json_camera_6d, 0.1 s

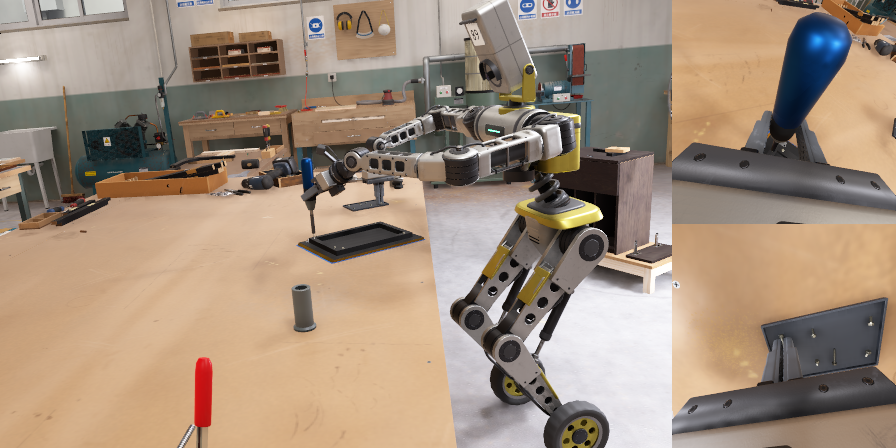R 164 -88 2224, 8 96 26, -92 17 -35, 2. L -76 -85 1739, -65 43 63, 58 -26 77, 34. Base. Camera 521, -8 -96 -26
{"right": {"position": [0.164, -0.088, 2.224], "rotation": [0.385, 0.210, -0.899, -0.919, 0.174, -0.353], "gripper": 0.002}, "left": {"position": [-0.076, -0.085, 1.739], "rotation": [-0.495, -0.865, 0.078, 0.577, -0.261, 0.774], "gripper": 0.034}, "base": [0.000, 0.000, 0.000]}

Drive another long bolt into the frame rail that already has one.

{"right": {"position": [0.164, -0.096, 2.223], "rotation": [0.386, 0.211, -0.898, -0.919, 0.175, -0.353], "gripper": 0.004}, "left": {"position": [-0.076, -0.084, 1.739], "rotation": [-0.494, -0.866, 0.077, 0.577, -0.260, 0.774], "gripper": 0.024}, "base": [0.000, 0.000, 0.000]}
